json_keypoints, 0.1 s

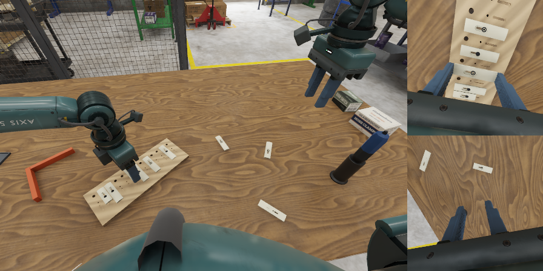R 422 -339 243, 0 0 -100, 100 -3 0, 34. L 422 150 57, 0 0 -100, -79 -62 0, 72. Base. Camera 109 -14 487, 68 -12 -72, -17 -99 0
{"right": {"points": [421.6, -339.0, 363.1, 394.4, -337.9, 243.2, 448.6, -339.5, 243.1]}, "left": {"points": [422.9, 149.9, 177.0, 386.2, 122.0, 57.1, 458.5, 178.4, 56.9]}, "base": [0.0, 0.0, 0.000]}

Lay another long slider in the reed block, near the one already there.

{"right": {"points": [421.2, -338.7, 363.6, 394.1, -337.5, 243.6, 448.2, -339.1, 243.6]}, "left": {"points": [422.9, 145.7, 175.4, 388.2, 118.5, 55.5, 457.2, 172.4, 55.3]}, "base": [-0.2, 0.0, 0.000]}
